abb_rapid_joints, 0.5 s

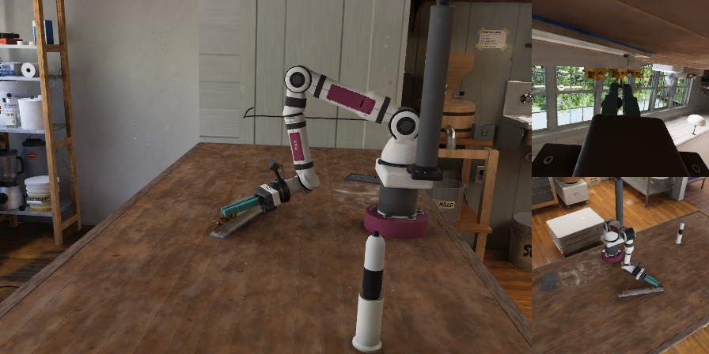R joints 5 64 129 113 104 -40, 454 98 57, 84 49 -24, -50 86 0, 6. Camera 251 1308 470, 8 -96 -25, -100 -9 2
MoveAbsJ [4.6,63.9,128.9,113.3,104.5,-40.2], vmax, fine, tool0;
g_MoveTo 6.2;

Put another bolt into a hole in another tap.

MoveAbsJ [5.3,65.7,127.6,112.0,105.0,-40.3], vmax, fine, tool0;
g_MoveTo 3.5;
